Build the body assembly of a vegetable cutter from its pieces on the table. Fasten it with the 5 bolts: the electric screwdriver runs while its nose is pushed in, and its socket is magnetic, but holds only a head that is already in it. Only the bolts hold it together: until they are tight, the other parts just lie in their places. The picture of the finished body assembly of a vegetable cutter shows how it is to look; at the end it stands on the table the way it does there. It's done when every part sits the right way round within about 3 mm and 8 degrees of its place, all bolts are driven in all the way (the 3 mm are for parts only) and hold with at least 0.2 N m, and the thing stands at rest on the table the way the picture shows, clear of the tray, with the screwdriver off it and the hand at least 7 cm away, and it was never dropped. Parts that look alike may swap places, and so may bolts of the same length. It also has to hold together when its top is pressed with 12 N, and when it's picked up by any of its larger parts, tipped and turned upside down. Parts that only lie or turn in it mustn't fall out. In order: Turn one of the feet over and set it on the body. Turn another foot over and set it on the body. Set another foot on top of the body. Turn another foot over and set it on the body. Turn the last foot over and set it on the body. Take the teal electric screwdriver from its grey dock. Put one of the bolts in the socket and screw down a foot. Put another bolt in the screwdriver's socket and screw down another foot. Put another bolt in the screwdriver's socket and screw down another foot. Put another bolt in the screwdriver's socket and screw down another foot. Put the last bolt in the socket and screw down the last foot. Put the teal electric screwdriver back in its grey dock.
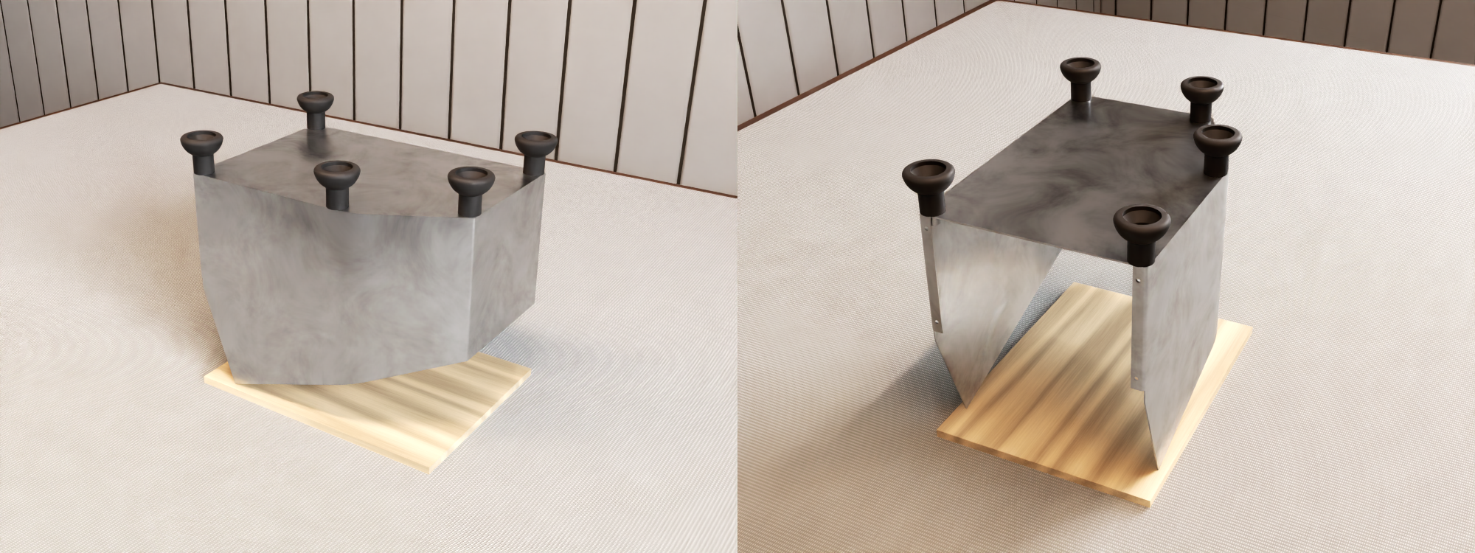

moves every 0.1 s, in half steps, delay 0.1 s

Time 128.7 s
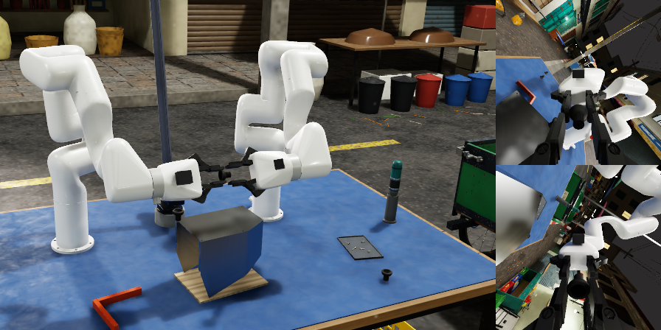C520 R492641619590501543479413545029e381578659 L502641624410500457479413545036e535578734

R494508485487500526500 L578518524511500483500
R497508482485500531500 L581528517517500475500
R496512479482500535500 L573530508521500468500
R496512479481500536500 L567536503520500465500
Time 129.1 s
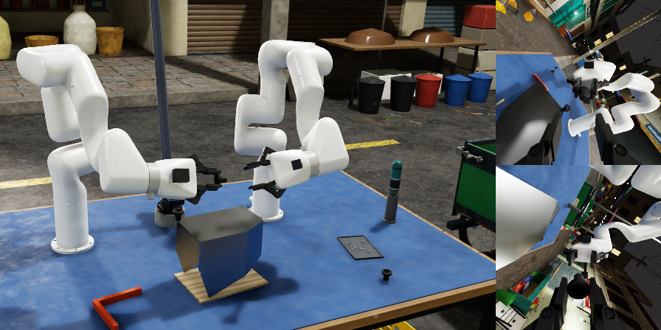C520 R490642616589517542492415551029e379578662 L516644628411512457469413539046e536578737

R495510481481500536500 L563534502520500465500
R494512479483500537500 L563536502520500465500
R494512479483500537500 L564532500520498465500
R495512478481500536500 L570536502522498464500
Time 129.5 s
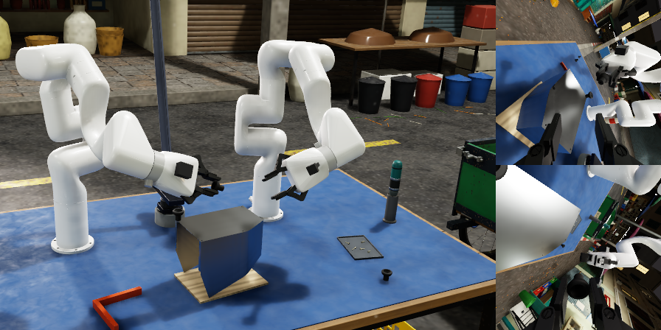C520 R489645611580547538515424563029e377578664 L531652629418542461446420525046e536578737

R495512478481500536500 L570536502522498464500
R495512481484500536500 L570538502520498465500
R495510481484500536500 L573538502520498465500
R495512478481500536500 L576540502520498465500
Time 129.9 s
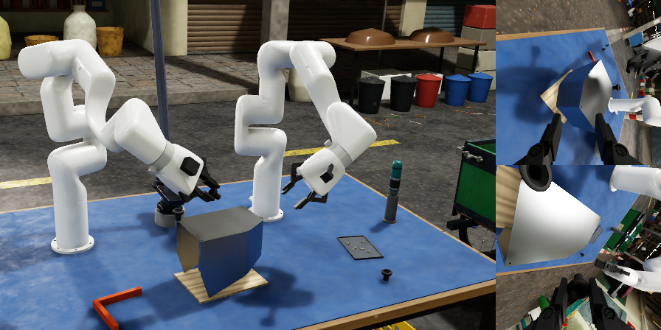C520 R488647607567567532531436570029e379578664 L544659629431564466430430514046e536578734

R495512478481500536500 L581544501522496464500
R494510479481500536500 L586546502520496465500
R494512479483500537500 L593550503519496464500
R495512481484500536500 L598552502519496464500
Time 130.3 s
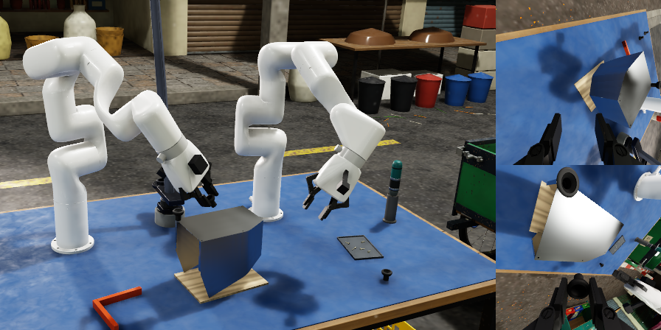C520 R486649602548585522545455577029e383578662 L560668630449583476414448503046e537579728

R494512479484500536500 L606554503519496464500
R492510478481500536500 L606552506518496468500
R494510479483500537500 L609550505517496470500
R492514481483500537500 L606550503515496471500
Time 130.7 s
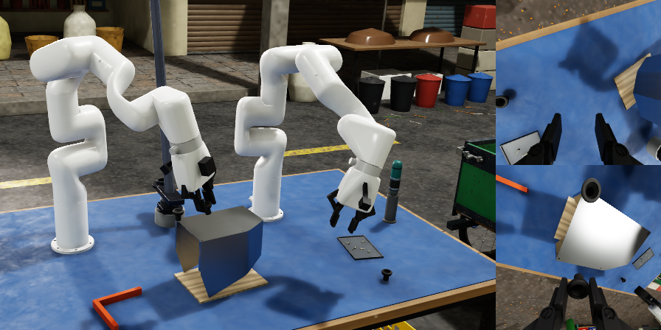C520 R485652597522597509554480582029e390579657 L584680631473596487404473495046e540582714

R494520482485500534500 L605554500513498472500
R496532489488500524500 L606554503513496472500e511530432
R497544495493500515500 L597556504513498474500
R498540499 L569562504508498481500
